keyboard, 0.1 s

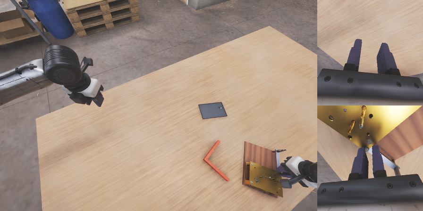R 549 615 1, 3 100 2, -56 0 83, 12. L -240 402 235, -1 100 0, 99 1 -16, 32. Base. Head 2 62. Camera 677, 0 88 47, 100 0 0

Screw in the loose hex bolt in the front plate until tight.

R> d1 f2 w1 q5 x3
